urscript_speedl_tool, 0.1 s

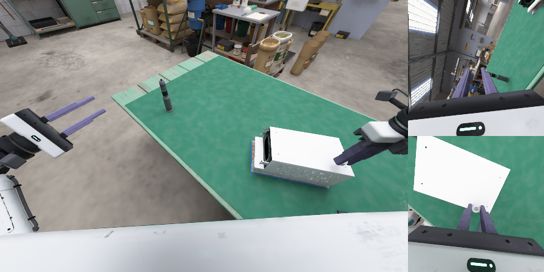R 462 410 196, -1 100 -1, 100 1 -2, 24. L -336 287 323, 63 0 78, 36 89 -29, 32. Base. Camera 587, 0 81 58, 100 0 0

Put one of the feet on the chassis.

speedl(in_tool([0.179, 0.102, 0.007, -0.03, 0.07, 0.42]), a=5) # right
rq_move(255) # right
speedl(in_tool([0.000, 0.000, 0.000, 0.00, 0.00, 0.00]), a=5) # left
rq_move(191) # left
set_base([0.000, 0.000, 0.00])
